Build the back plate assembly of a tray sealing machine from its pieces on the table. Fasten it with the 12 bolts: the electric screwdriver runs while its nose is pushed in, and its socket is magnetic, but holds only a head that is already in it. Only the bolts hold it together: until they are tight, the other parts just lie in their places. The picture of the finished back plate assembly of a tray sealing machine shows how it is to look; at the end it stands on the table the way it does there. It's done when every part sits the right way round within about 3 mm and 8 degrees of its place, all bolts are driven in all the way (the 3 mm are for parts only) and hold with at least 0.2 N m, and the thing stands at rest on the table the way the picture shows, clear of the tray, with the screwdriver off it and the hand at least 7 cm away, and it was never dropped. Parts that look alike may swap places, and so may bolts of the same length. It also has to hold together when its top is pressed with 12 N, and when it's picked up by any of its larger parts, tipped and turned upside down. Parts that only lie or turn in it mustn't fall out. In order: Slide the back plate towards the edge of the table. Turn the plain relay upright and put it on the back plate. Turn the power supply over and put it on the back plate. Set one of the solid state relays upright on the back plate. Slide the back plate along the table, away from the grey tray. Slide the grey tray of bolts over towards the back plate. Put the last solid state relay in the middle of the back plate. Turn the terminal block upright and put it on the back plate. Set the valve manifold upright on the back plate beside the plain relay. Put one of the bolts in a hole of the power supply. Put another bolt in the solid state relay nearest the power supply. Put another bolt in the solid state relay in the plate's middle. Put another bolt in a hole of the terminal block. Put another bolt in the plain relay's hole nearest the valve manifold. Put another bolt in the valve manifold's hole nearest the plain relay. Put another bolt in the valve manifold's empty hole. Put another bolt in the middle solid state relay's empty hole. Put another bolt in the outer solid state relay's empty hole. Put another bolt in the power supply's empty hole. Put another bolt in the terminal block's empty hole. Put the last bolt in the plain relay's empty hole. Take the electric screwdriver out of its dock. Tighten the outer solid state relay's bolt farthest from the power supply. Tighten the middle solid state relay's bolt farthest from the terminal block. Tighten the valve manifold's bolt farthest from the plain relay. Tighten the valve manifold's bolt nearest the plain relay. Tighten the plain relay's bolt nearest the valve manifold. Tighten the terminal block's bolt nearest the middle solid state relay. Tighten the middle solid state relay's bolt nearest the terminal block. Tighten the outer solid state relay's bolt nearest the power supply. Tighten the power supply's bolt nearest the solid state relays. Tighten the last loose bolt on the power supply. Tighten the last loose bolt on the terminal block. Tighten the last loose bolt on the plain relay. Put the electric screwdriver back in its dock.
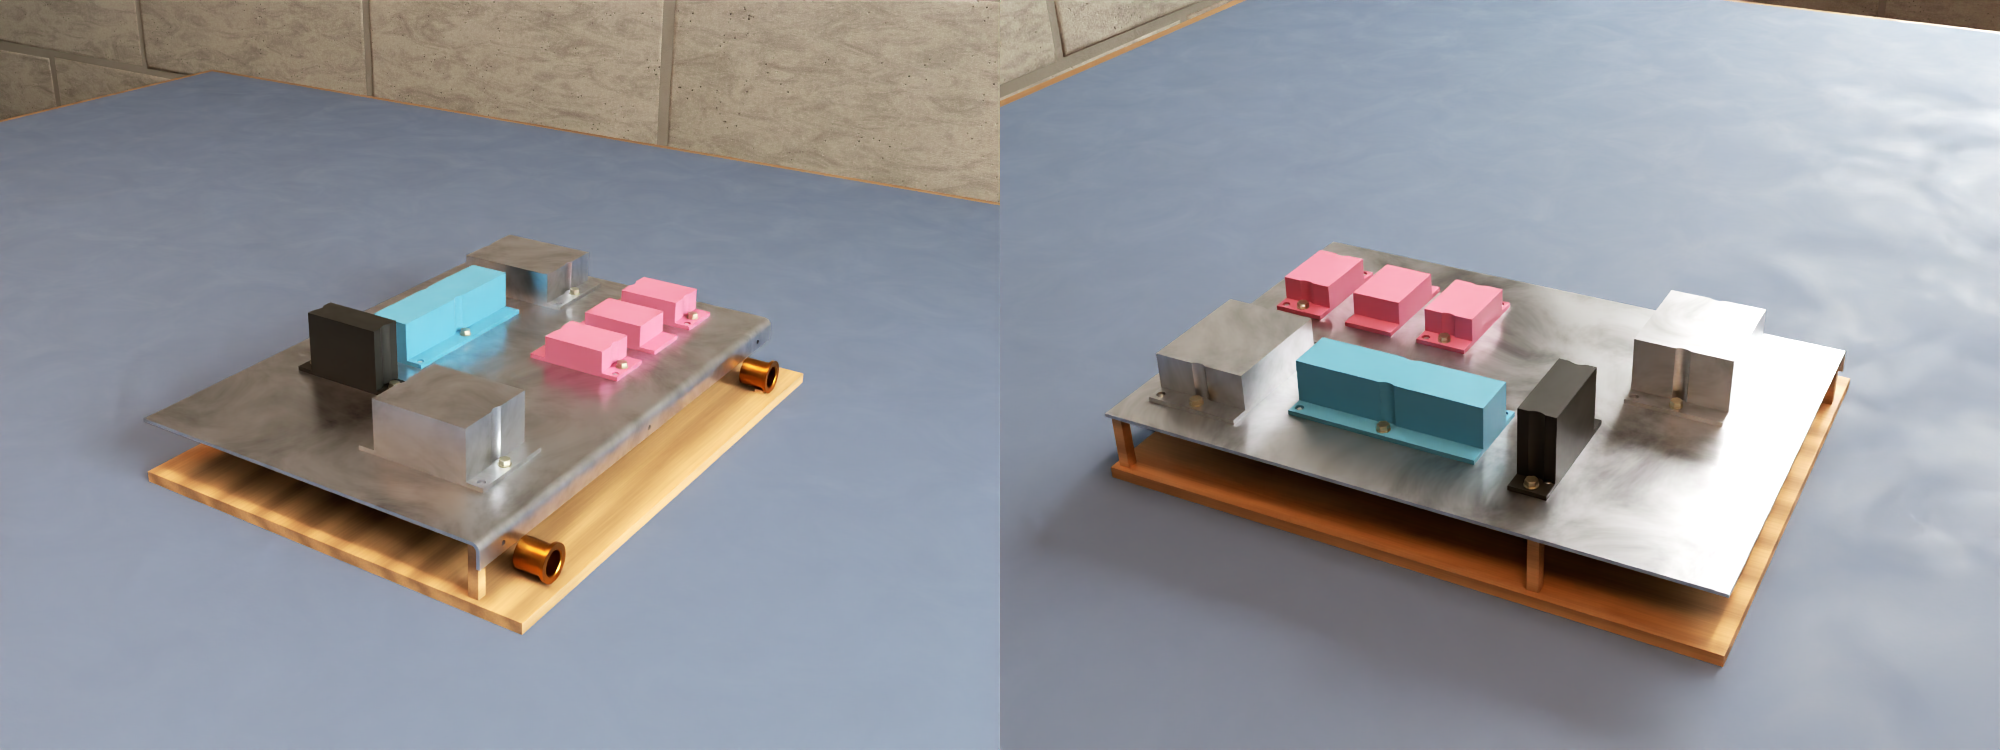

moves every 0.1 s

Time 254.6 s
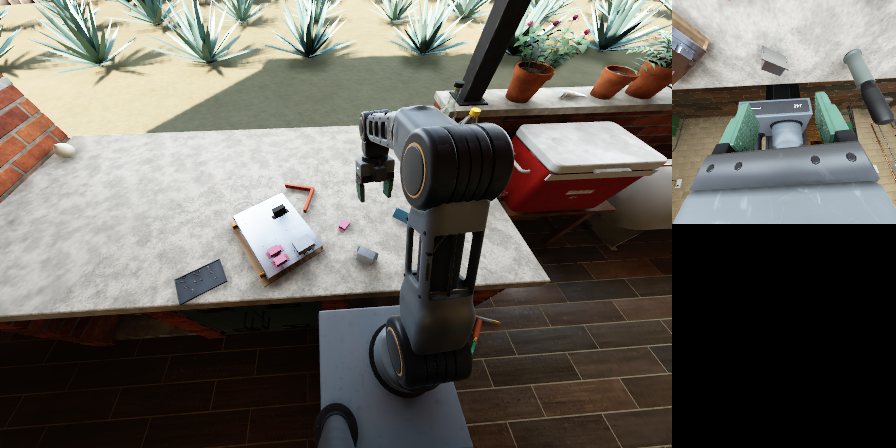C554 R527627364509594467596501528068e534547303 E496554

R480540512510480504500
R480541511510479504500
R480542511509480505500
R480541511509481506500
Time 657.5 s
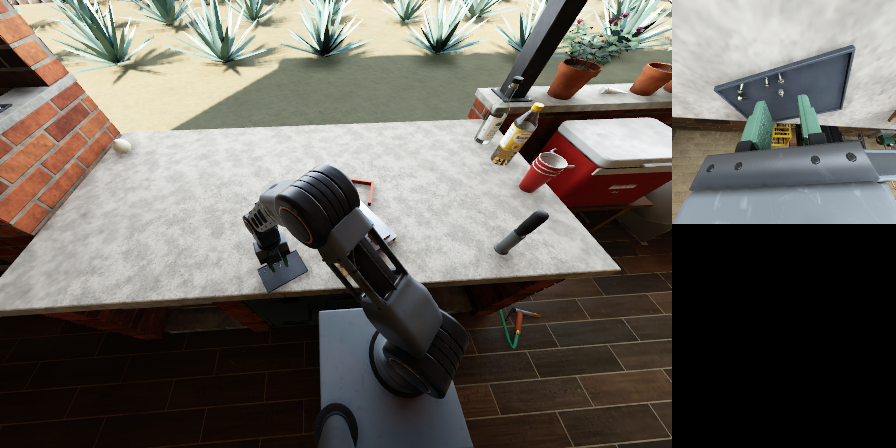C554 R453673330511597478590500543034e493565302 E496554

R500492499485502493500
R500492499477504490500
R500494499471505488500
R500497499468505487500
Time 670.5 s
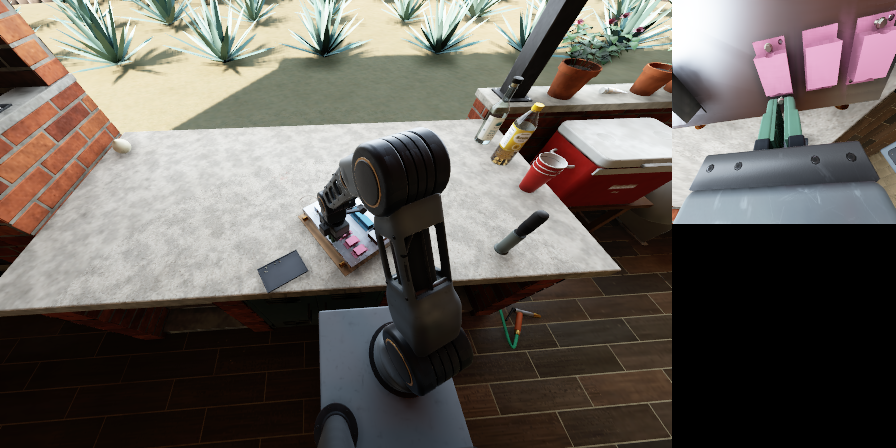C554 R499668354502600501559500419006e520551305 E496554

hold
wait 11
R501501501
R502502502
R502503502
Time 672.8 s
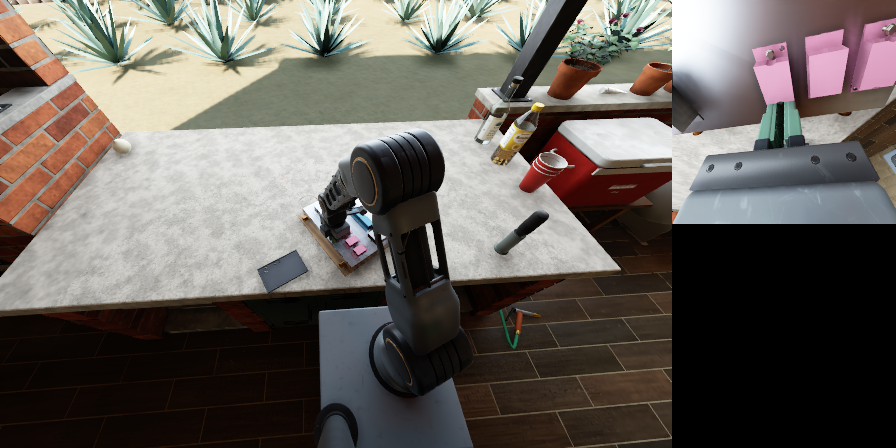C554 R499670354503600501559499420006e520553307 E496554

R500500500
hold
hold
hold
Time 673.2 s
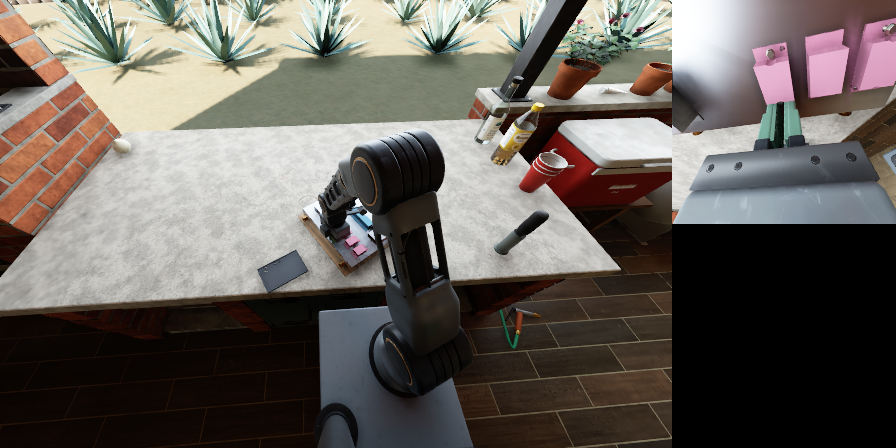C554 R499670354503600501560499420006e520553307 E496554

hold
hold
hold
hold
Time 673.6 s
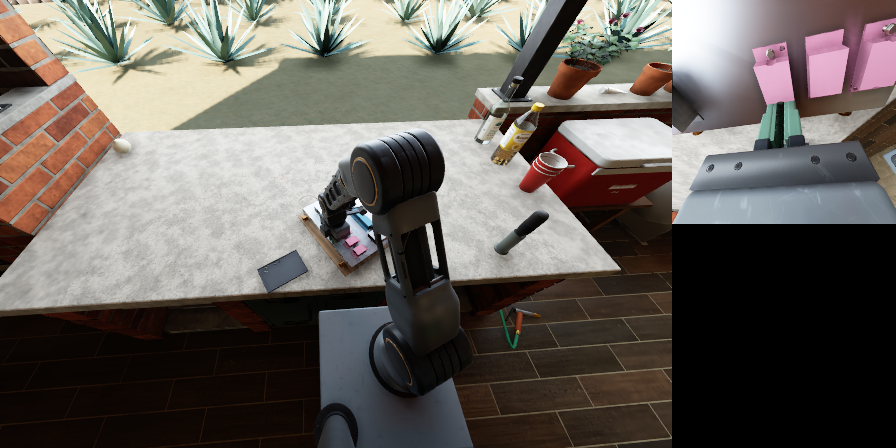C554 R499670354503600501559499420006e520553307 E496554

hold
R500501500
hold
R499502500
hold
R500502499500500500500
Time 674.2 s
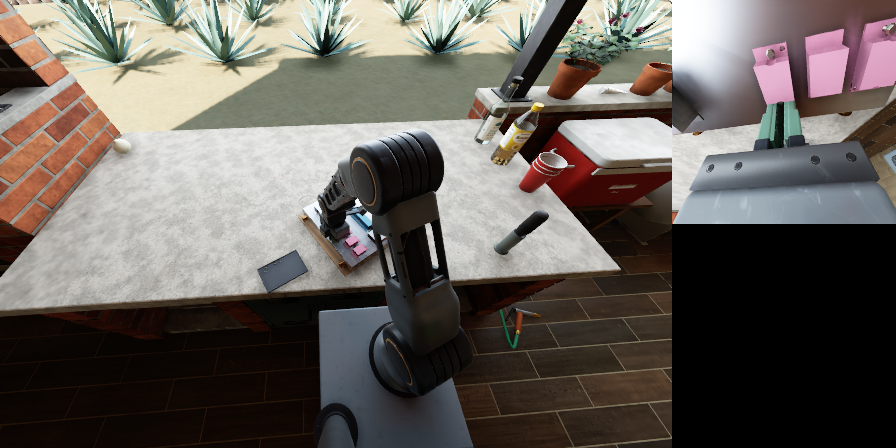C554 R499670354503600501559499420006e519553307 E496554

R500501499
hold
R501501500
hold
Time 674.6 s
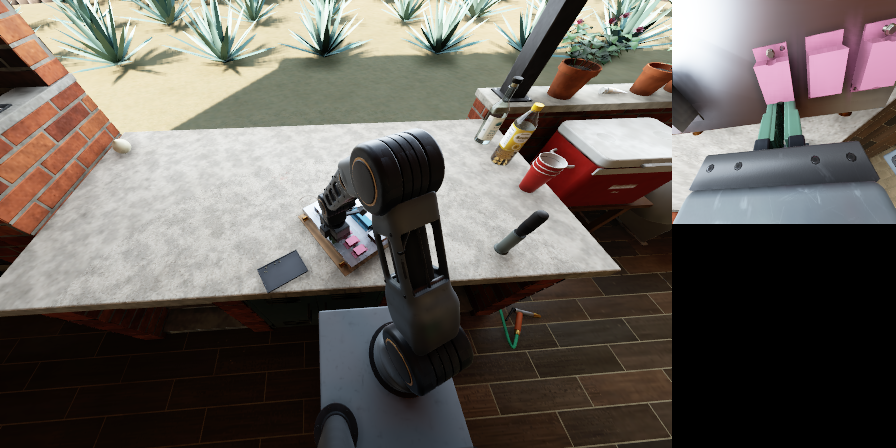C554 R499670354503600502560500420006e520553307 E496554

R500502501
hold
R499501500
hold
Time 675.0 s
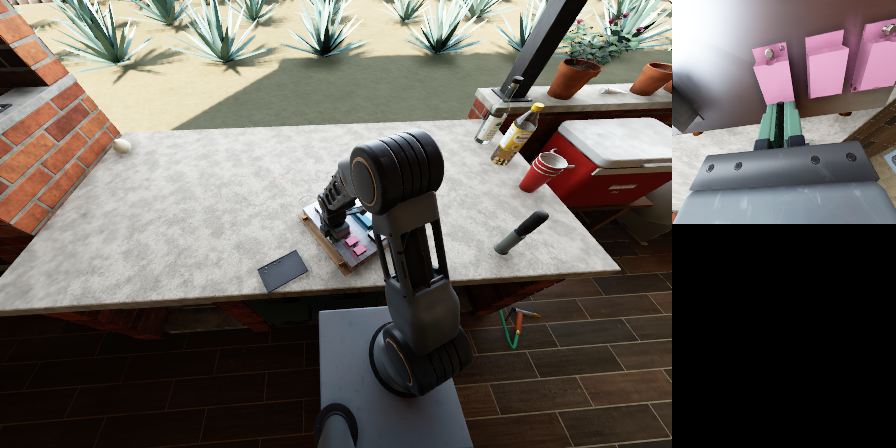C554 R499670354503600501559499420006e519553307 E496554

R499501499
R500501499
hold
R501502499
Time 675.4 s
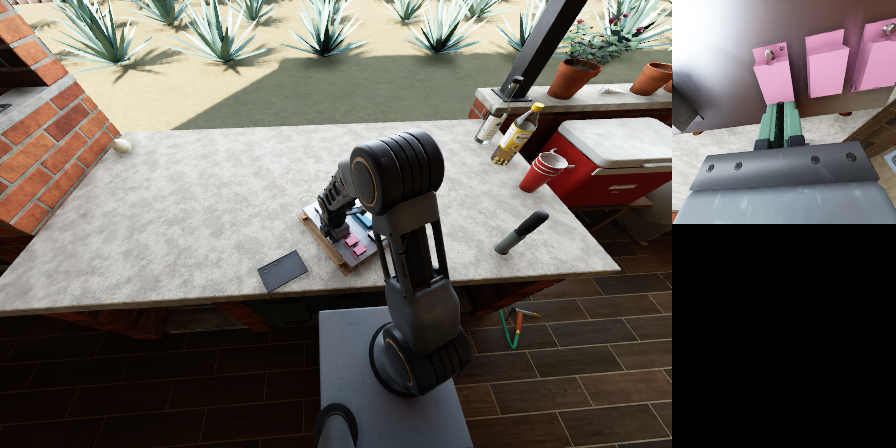C554 R499670354503600502560500420006e520553307 E496554

R501501500
hold
R500502501
R499501501
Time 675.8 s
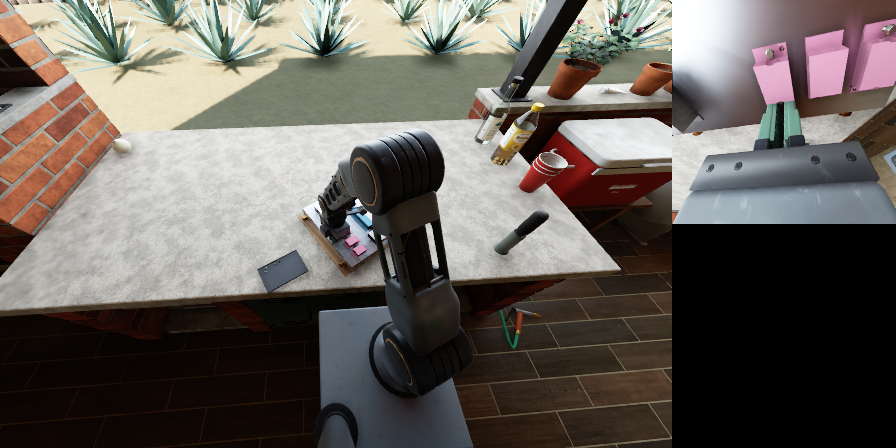C554 R499670354503600501559499420006e520553307 E496554

R498501500
hold
R499501499
hold
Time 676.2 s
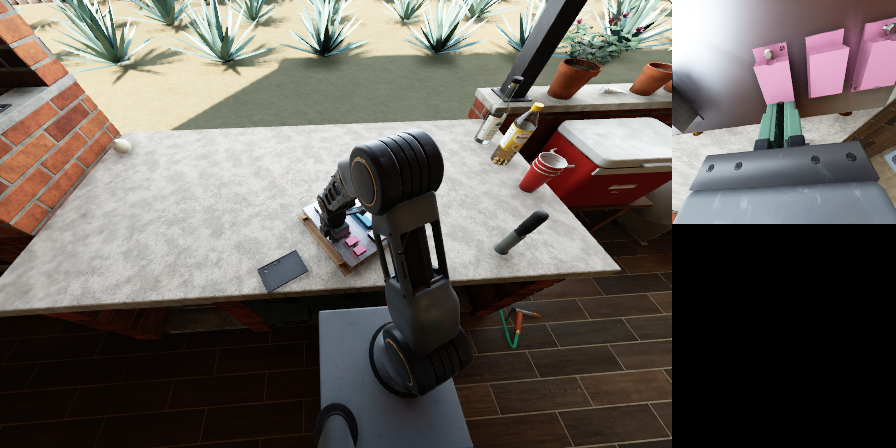C554 R499670354503600501559499420006e519553307 E496554

hold
hold
hold
R499501499500500500514
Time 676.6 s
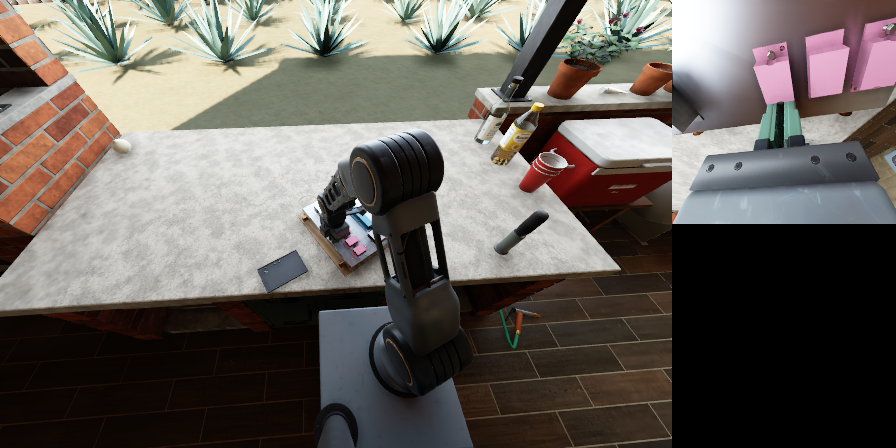C554 R499670354503600502559499420006e519553307 E496554

R499501499500500500505
hold
hold
hold
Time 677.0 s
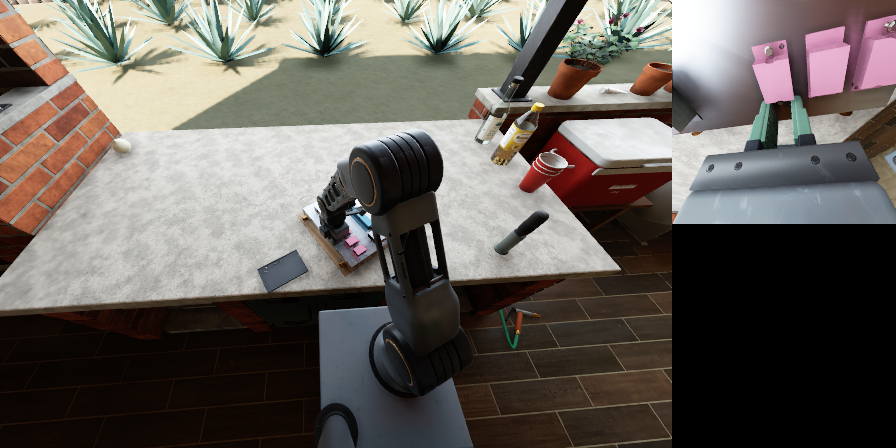C554 R499670354503600502559499420020e519553307 E496554

hold
hold
hold
R500498500500500500515
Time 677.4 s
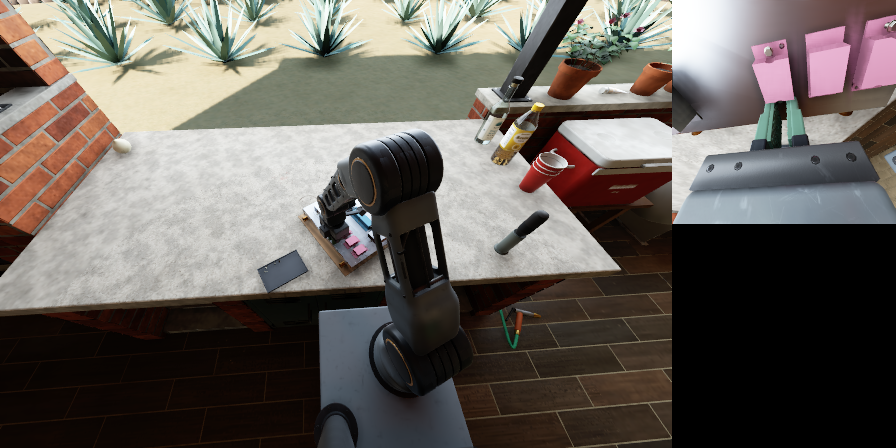C554 R499670354503600502559499420011e519553307 E496554

R499495500
R499493499
R499493499
R500494500
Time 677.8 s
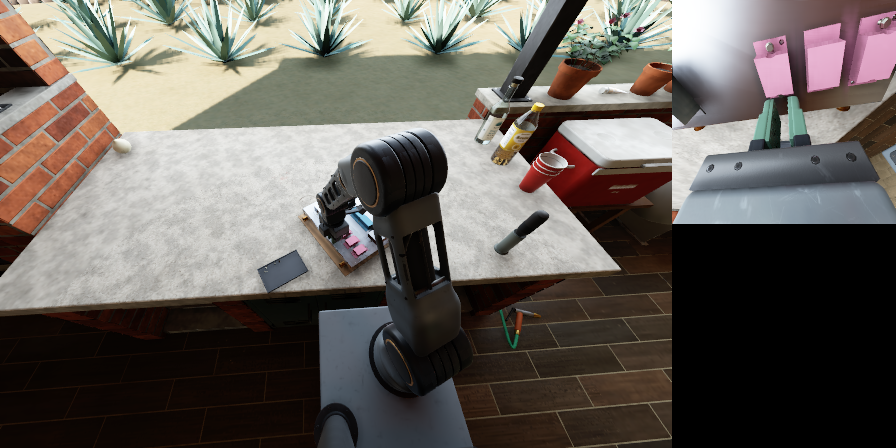C554 R499668354503600502559500420018e520552305 E496554

R500497500
R500499500
hold
hold
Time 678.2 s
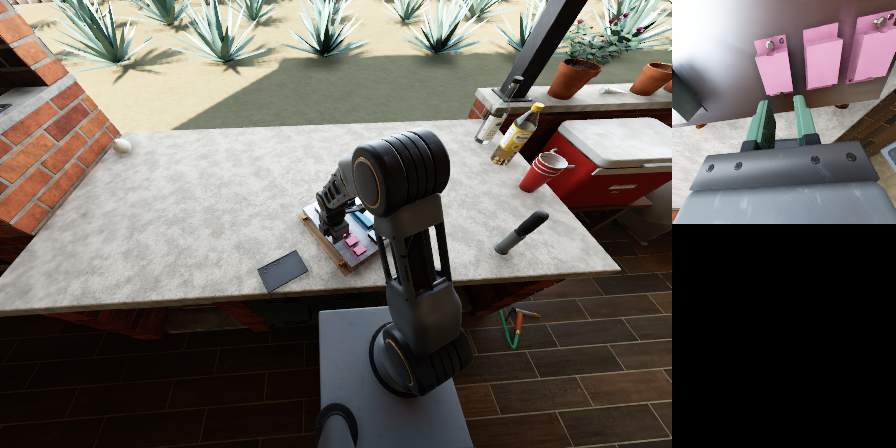C554 R499667354503600502559499420026e520551305 E496554

hold
hold
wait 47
R500499500
R500496500
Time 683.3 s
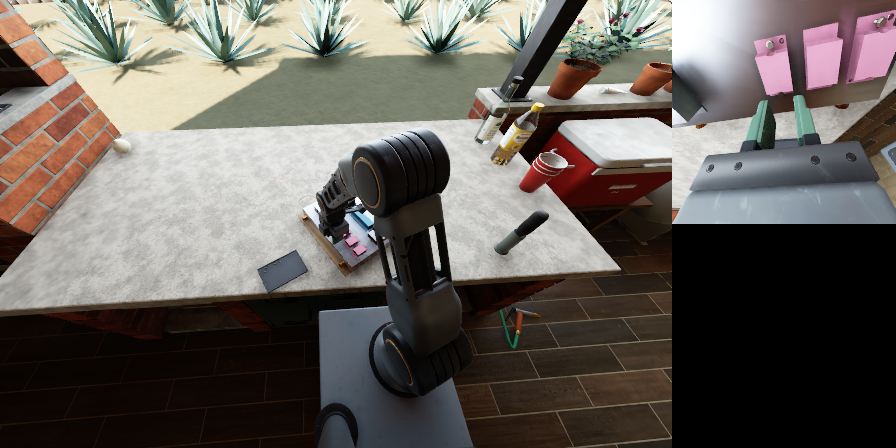C554 R498667354503600502559499420026e520551305 E496554

R497494499500498500500
R491492497500495500500
R482493495500491501474
R473496492499486501500
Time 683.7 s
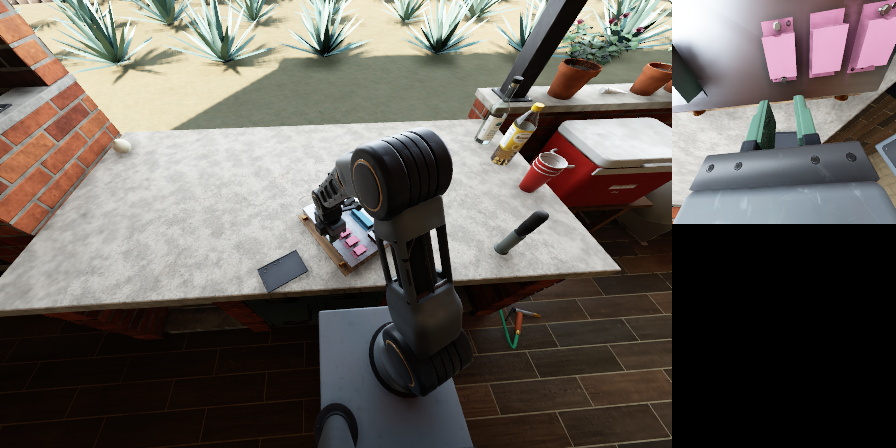C554 R496664353503600502564500423026e519550303 E496554

R466500490499482500500
R461502488500479500500
R458504487500478501500
R458507487499478501500
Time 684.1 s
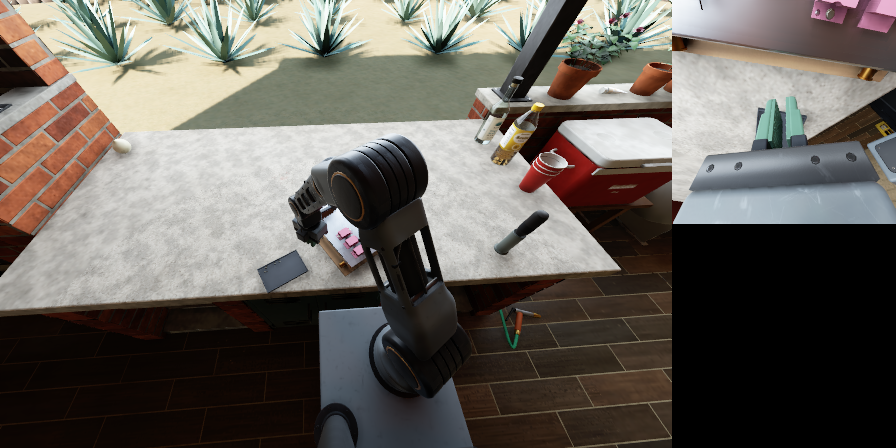C554 R478665347502600502585500447005e512552301 E496554

R458510488499478501500
R459511488499478501500
R459512488499479501500
R460514488499479501500
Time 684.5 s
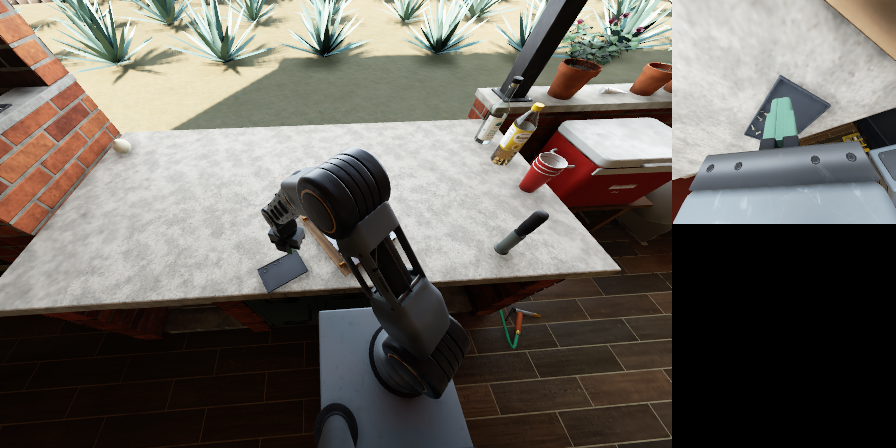C554 R460669342501600501597499478000e501558301 E496554

R464515488499481501500
R470514490499485501500
R478511494500489500500
R488508497500493500500
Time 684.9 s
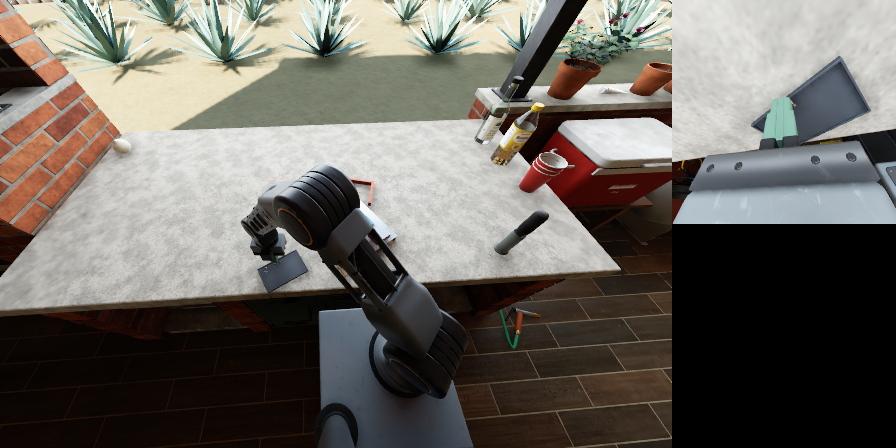C554 R448675338500600500600500500000e493565301 E496554

R495505498
hold
hold
hold
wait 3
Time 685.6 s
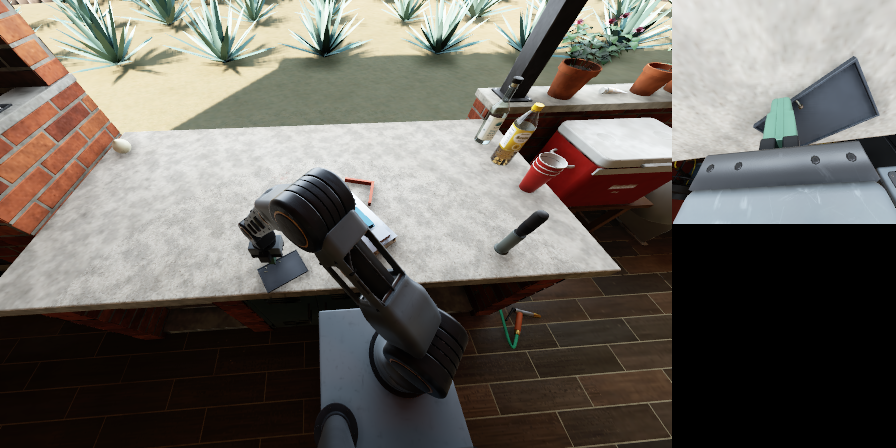C554 R445677337500600500600500504000e492566301 E496554

R500501500
R500503501
R500503501
R500503500
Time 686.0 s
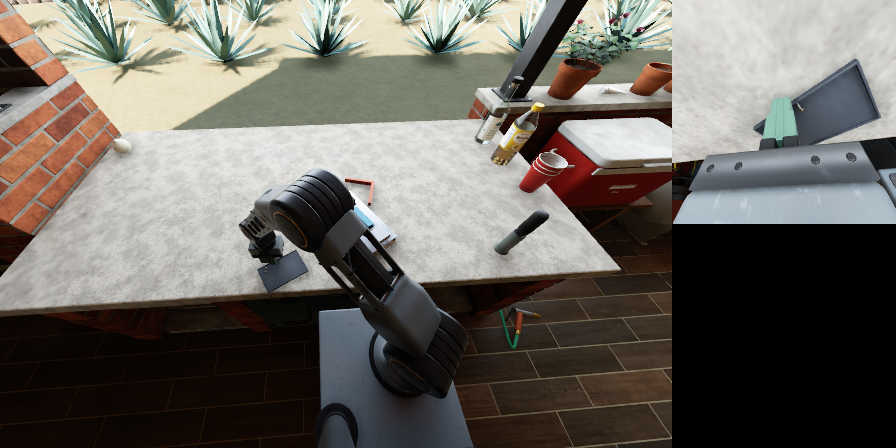C554 R445678337500600500600500504000e491566301 E496554

hold
R500502500
R500502500
R500500500
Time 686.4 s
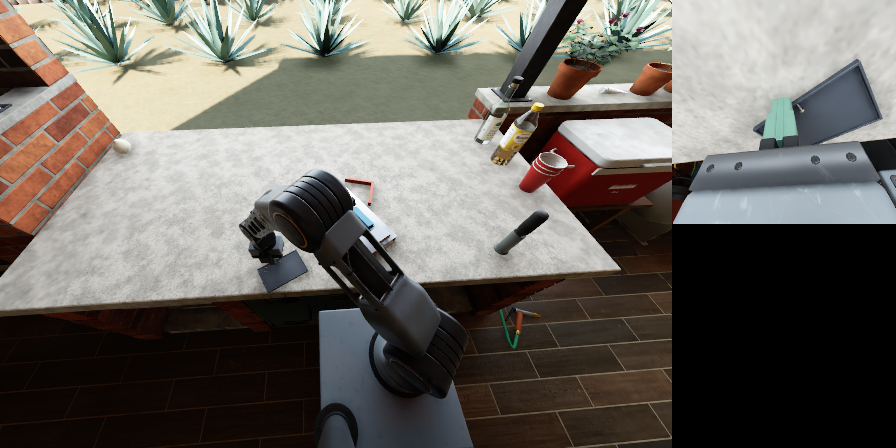C554 R445678337500600500600500504000e491567302 E496554

R500501501
hold
hold
hold
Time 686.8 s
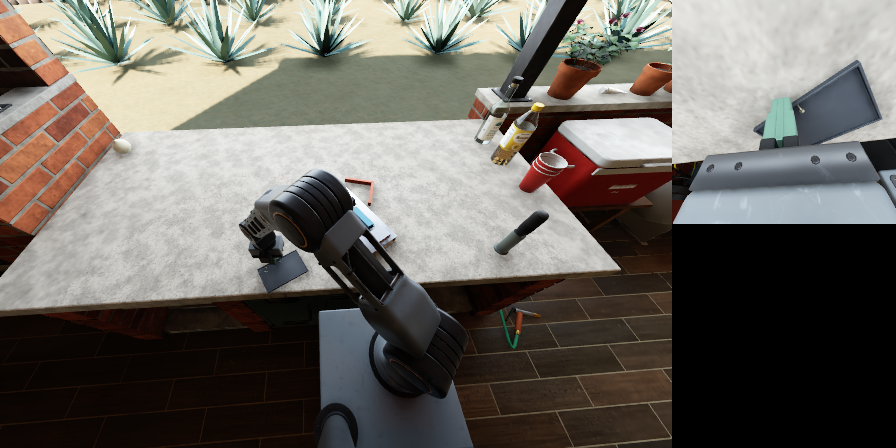C554 R445678337500600500600500504000e491567302 E496554

hold
hold
R500502498
R500502496
R501502493
